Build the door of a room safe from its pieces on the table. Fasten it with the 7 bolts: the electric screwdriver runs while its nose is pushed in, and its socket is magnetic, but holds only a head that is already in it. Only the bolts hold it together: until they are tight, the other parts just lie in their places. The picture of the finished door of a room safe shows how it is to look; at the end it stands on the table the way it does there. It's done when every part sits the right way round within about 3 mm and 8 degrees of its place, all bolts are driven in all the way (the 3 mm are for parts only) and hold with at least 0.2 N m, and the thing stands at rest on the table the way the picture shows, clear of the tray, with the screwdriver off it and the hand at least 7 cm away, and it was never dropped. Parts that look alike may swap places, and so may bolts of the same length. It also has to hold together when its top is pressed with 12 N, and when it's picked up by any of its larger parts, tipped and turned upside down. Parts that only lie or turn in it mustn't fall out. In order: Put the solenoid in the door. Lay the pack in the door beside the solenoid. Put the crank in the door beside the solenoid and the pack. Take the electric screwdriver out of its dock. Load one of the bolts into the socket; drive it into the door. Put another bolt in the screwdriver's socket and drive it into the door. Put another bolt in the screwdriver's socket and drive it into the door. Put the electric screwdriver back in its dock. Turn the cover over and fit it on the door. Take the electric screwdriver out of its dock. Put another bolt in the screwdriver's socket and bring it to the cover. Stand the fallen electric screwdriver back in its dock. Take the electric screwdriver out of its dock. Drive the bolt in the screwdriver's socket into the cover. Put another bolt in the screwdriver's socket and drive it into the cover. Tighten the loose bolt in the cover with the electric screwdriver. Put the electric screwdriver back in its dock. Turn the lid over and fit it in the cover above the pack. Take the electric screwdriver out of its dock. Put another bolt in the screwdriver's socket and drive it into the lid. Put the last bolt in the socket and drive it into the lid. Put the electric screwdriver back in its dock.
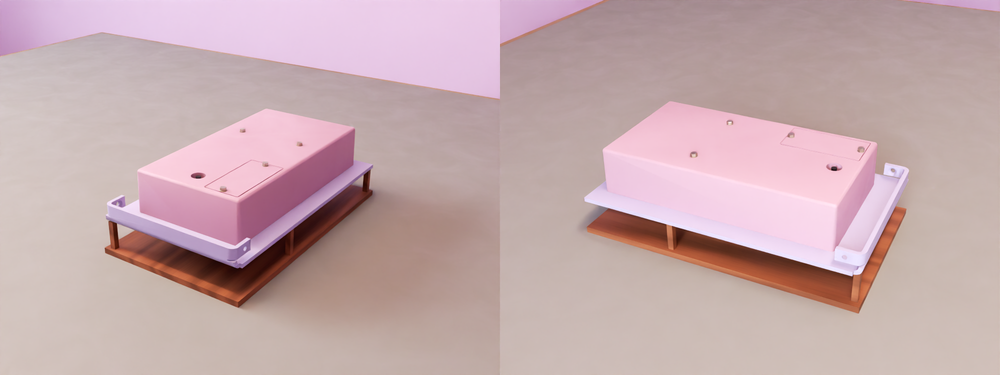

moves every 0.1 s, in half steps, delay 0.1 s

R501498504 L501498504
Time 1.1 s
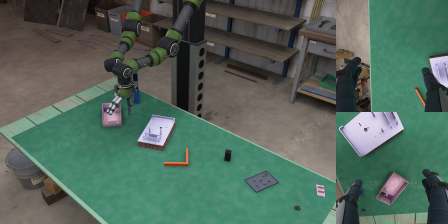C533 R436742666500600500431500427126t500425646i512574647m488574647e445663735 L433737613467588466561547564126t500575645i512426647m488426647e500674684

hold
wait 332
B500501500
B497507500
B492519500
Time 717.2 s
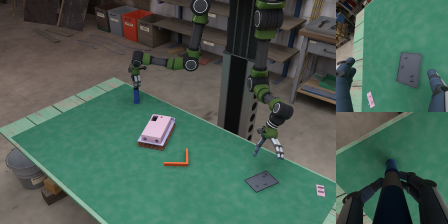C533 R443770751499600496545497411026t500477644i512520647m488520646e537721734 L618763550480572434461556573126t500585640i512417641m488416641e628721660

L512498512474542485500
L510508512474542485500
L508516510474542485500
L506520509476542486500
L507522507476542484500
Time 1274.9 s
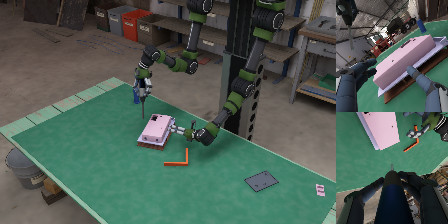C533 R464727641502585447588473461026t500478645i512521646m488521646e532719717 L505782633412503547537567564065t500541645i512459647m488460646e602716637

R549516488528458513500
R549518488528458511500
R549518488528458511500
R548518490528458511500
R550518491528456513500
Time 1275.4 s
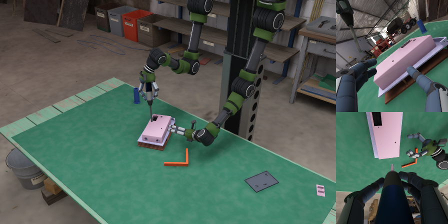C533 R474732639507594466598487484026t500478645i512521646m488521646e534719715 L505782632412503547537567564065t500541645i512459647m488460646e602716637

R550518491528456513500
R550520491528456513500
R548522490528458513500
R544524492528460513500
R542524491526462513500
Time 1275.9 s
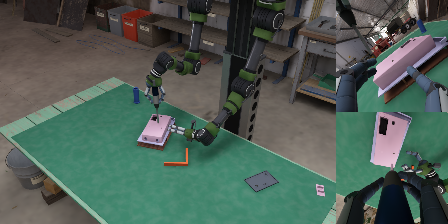C533 R483737638505599487599496511026t500478645i512521646m488521646e537719714 L505782632412503547537567564065t500541645i512459647m488460646e602716637

R536526494523466510500
R527526497519472509500
R516526499513482506500
R508524499
R504518501
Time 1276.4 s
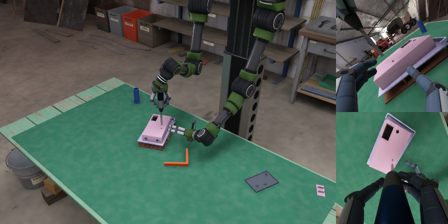C533 R487742637501600500596499528026t500478645i512521646m488521646e539719714 L505782632412503547537567564065t500541645i512459647m488460646e602716637

R504510501500498500500
hold
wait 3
R500496502
hold
hold
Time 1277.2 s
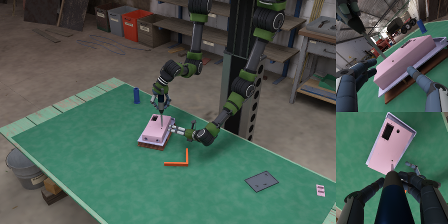C533 R488744637501600500596499529026t500478645i512521646m488521646e540719714 L505782632412503547537567564065t500541645i512459647m488460646e602716637

hold
hold
hold
hold
hold
hold
hold
hold
hold
hold
hold
hold
hold
hold
hold
hold
hold
hold
hold
hold
hold
hold
hold
hold
hold
hold
hold
hold
hold
hold
hold
hold
hold
hold
hold
hold
hold
hold
hold
hold
hold
hold
hold
hold
hold
hold
hold
hold
hold
hold
hold
hold
hold
hold
hold
hold
hold
hold
hold
hold
hold
hold
hold
hold
hold
Ri500483493
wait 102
Ri500484494
hold
hold
hold
hold
hold
hold
hold
hold
hold
hold
hold
hold
hold
hold
hold
hold
hold
hold
hold
hold
hold
hold
hold
hold
hold
hold
hold
hold
hold
hold
hold
hold
hold
hold
hold
hold
hold
hold
hold
hold
hold
hold
hold
hold
hold
hold
hold
hold
hold
hold
hold
hold
hold
hold
hold
hold
hold
hold
hold
hold
hold
hold
hold
hold
hold
hold
hold
hold
hold
hold
hold
hold
hold
hold
hold
R501498504
R500500510
R500502514
R501502516
R501504514
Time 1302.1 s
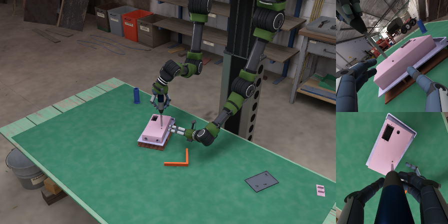C533 R487745638501600500596499529026t500478645i512521646m488521646e540720716 L505782632412503547537567564065t500541645i512459647m488460646e602716637

R502504513
R502506513
R502506511
R503508509
R501508504
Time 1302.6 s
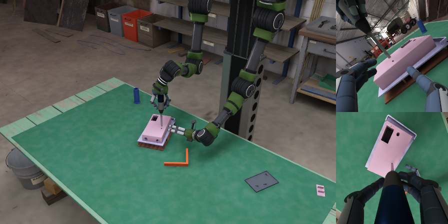C533 R487747640501600500596499529026t500478645i512521646m488521646e541720718 L505782632412503547537567564065t500541645i512459647m488460646e602716637

R502508502
hold
R502504502
R502504502
R502504502
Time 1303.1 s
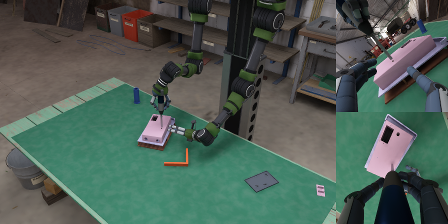C533 R487749640501600500596499529026t500478645i512521646m488521646e541720718 L505782632412503547537567564065t500541645i512459647m488460646e602716637

R500504502
R500504502
R500504502
R502506502
R502506502
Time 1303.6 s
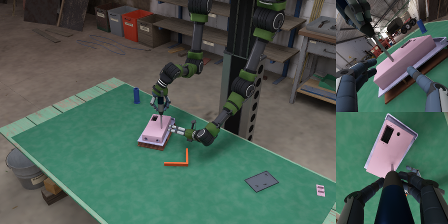C533 R487750640501600500596499529026t500478645i512521646m488521646e541720719 L505782632412503547537567564065t500541645i512459647m488460646e602716637

R502506502
R502496502
hold
hold
hold
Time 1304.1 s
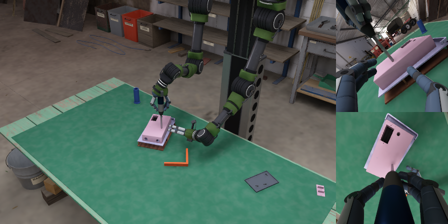C533 R487750641501600500596499529026t500478645i512521646m488521646e541720719 L505782632412503547537567564065t500541645i512459647m488460646e602715637

hold
hold
hold
hold
hold
hold
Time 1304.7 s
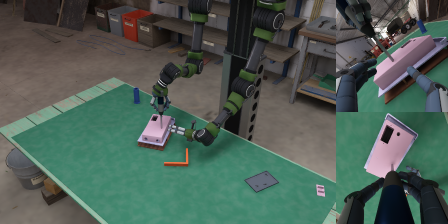C533 R487750641501600500596499529026t500478645i512521646m488521646e541720719 L505782632412503547537567564065t500541645i512459647m488460646e602716637

hold
hold
hold
hold
hold
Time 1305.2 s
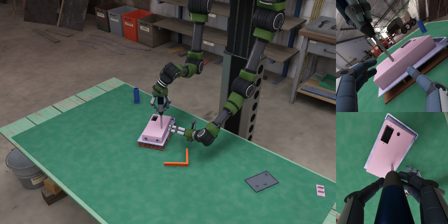C533 R487750641501600500596499529026t500478645i512521646m488521646e541720719 L505782632412503547537567564065t500541645i512459647m488460646e602716637

hold
hold
hold
hold
hold
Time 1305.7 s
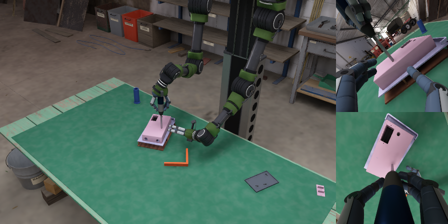C533 R487750641501600500596499529026t500478645i512521646m488521646e541720719 L505782632412503547537567564065t500541645i512459647m488460646e602716637

hold
hold
hold
hold
hold
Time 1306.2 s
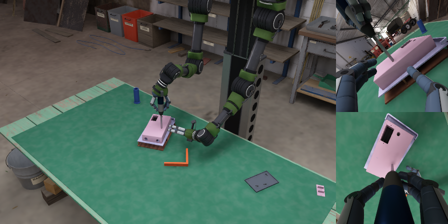C533 R487750641501600500596499529026t500478645i512521646m488521646e541720719 L505782632412503547537567564065t500541645i512459647m488460646e602716637

hold
hold
hold
hold
hold
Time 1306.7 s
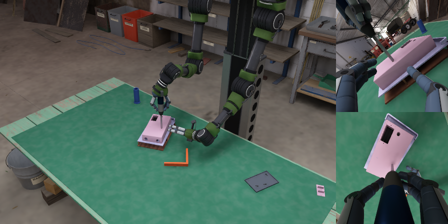C533 R487750641501600500596499529026t500478645i512521646m488521646e541720719 L505782632412503547537567564065t500541645i512459647m488460646e602716637

hold
hold
hold
hold
hold
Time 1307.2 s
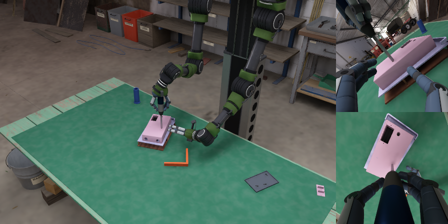C533 R487750641501600500596499529026t500478645i512521646m488521646e541720719 L505782632412503547537567564065t500541645i512459647m488460646e602716637

hold
hold
hold
hold
hold
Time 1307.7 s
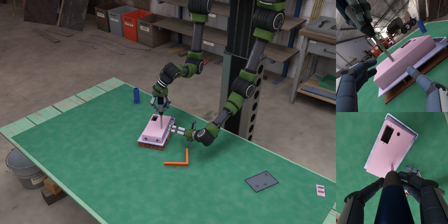C533 R487750641501600500596499529026t500478645i512521646m488521646e541720719 L505782632412503547537567564065t500541645i512459647m488460646e602716637

hold
hold
hold
hold
hold
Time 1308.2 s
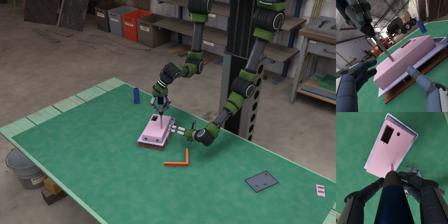C533 R487750641501600500596499529026t500478645i512521646m488521646e541720719 L505782632412503547537567564065t500541645i512459647m488460646e602716637

hold
hold
hold
hold
hold
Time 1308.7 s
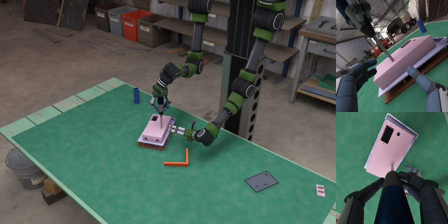C533 R487750641501600500596499529026t500478645i512521646m488521646e541720719 L505782632412503547537567564065t500541645i512459647m488460646e602716637

hold
hold
hold
hold
hold
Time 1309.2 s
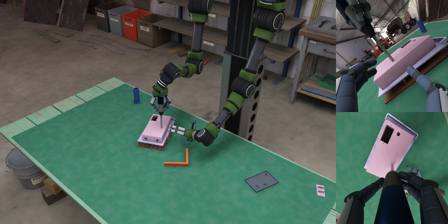C533 R487750641501600500596499529026t500478645i512521646m488521646e541720719 L505782632412503547537567564065t500541645i512459647m488460646e602716637

hold
hold
hold
hold
hold
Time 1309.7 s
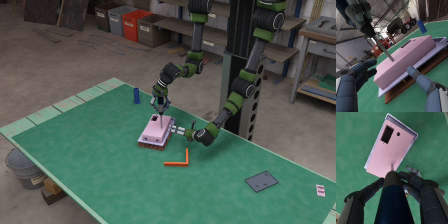C533 R487750641501600500596499529026t500478645i512521646m488521646e541720719 L505782632412503547537567564065t500541645i512459647m488460646e602716637

hold
hold
hold
hold
hold
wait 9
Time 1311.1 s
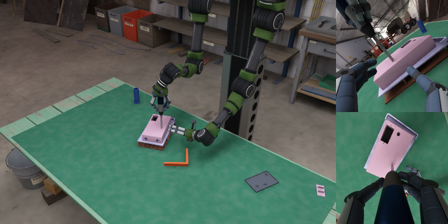C533 R487750641501600500596499529026t500478645i512521646m488521646e541720719 L505782632412503547537567564065t500541645i512459647m488460646e602716637

hold
hold
hold
hold
hold
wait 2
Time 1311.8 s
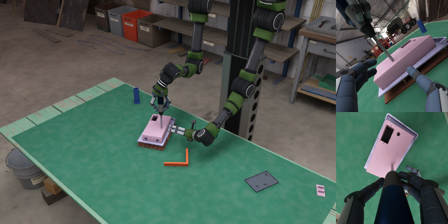C533 R487750641501600500596499529026t500478645i512521646m488521646e541720719 L505782632412503547537567564065t500541645i512459647m488460646e602716637

hold
hold
hold
hold
hold
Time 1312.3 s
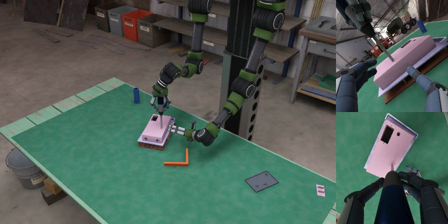C533 R487750641501600500596499529026t500478645i512521646m488521646e541720719 L505782632412503547537567564065t500541645i512459647m488460646e602716637

hold
hold
hold
hold
hold
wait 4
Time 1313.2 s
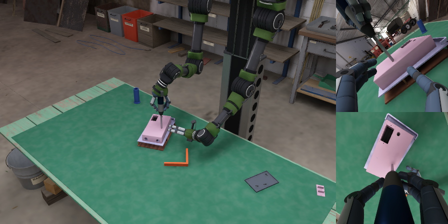C533 R487750641501600500596499529026t500478645i512521646m488521646e541720719 L505782632412503547537567564065t500541645i512459647m488460646e602716637

hold
hold
hold
hold
hold
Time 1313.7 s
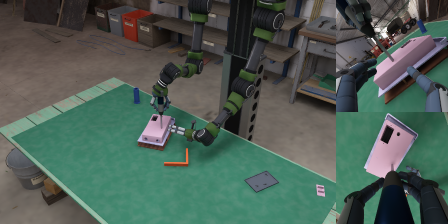C533 R487750641501600500596499529026t500478645i512521646m488521646e541720719 L505782632412503547537567564065t500541645i512459647m488460646e602716637

hold
hold
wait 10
R502498500
R502500500
R502504500
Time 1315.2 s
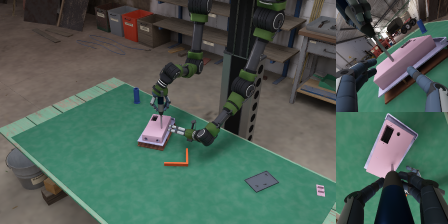C533 R487750640501600500596499529026t500478645i512521646m488521646e541720719 L505782632412503547537567564065t500541645i512459647m488460646e602715637

R502506502
R502508502
R502508502
R502508500
R502508500
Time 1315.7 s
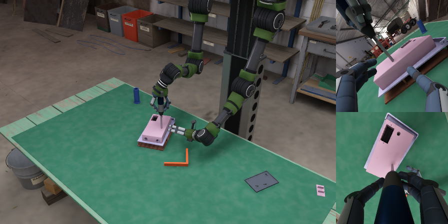C533 R487751640501600500596499529026t500478645i512521646m488521646e541720719 L505782633412503547537567564065t500541645i512459647m488460646e602715637

hold
hold
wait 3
R501500504
R501498504
R501496504
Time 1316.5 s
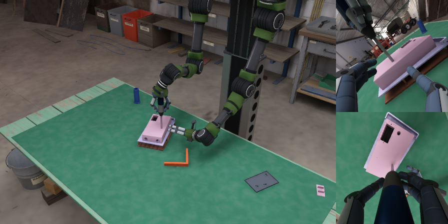C533 R487751640501600500596499529026t500478645i512521646m488521646e541720719 L505782632412503547537567564065t500541645i512459647m488460646e602715637

R502494502
hold
hold
hold
hold
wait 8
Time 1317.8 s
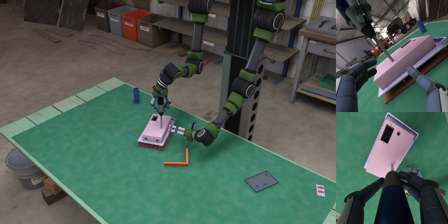C533 R487750640501600500596499529026t500478645i512521646m488521646e541720719 L505782632412503547537567564065t500541645i512459647m488460646e602716637

hold
hold
hold
hold
hold
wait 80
